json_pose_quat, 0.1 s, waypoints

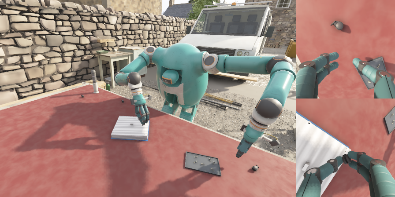R 522 57 856, 14 39 -91, 25 88 41, 9, tips 0 -13 145, 12 13 146, -12 13 147. L 412 518 835, -5 -13 -99, 99 -14 -3, 29, tips 0 24 145, 12 -23 146, -12 -23 147. Base. Camera 1048 486 1312, -72 -55 -43, -61 79 2
{"right": {"position": [0.522, 0.057, 0.856], "rotation": [0.043, 0.136, 0.968, 0.206], "gripper": 0.009, "thumb": [0.000, -0.013, 0.145], "index": [0.012, 0.013, 0.146], "middle": [-0.012, 0.013, 0.147]}, "left": {"position": [0.412, 0.518, 0.835], "rotation": [0.032, 0.754, 0.653, -0.060], "gripper": 0.029, "thumb": [0.000, 0.024, 0.145], "index": [0.012, -0.023, 0.146], "middle": [-0.012, -0.023, 0.147]}, "base": [0.000, 0.000, 0.000]}

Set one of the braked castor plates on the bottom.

{"right": {"position": [0.541, 0.040, 0.856], "rotation": [-0.011, 0.395, 0.902, 0.174], "gripper": 0.000, "thumb": [0.000, -0.006, 0.142], "index": [0.012, 0.005, 0.143], "middle": [-0.012, 0.009, 0.145]}, "left": {"position": [0.406, 0.583, 0.820], "rotation": [0.002, 0.592, 0.806, -0.004], "gripper": 0.031}, "base": [-0.001, 0.000, 0.000]}
